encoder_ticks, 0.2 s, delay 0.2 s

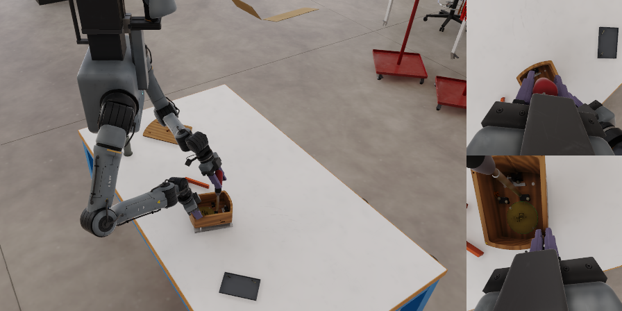R joints -20 40 -31 121 -19 -61 49, 297 -183 867, 36 11 -93, 29 -96 0, 8. L joints 18 5 -67 104 22 -86 21, 395 -111 988, 44 -20 -88, -43 -90 -2, 39. Torso joints 568. Base. Camera 326 -1477 2277, 7 76 -64, 100 -7 3
1822,2498,1701,3427,1835,1356,2611,8,2253,2104,1283,3233,2301,1073,2285,39,568,0,0,2048

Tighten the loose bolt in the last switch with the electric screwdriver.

1824,2496,1694,3418,1843,1360,2606,9,2254,2105,1281,3234,2302,1073,2287,0,568,0,0,2048
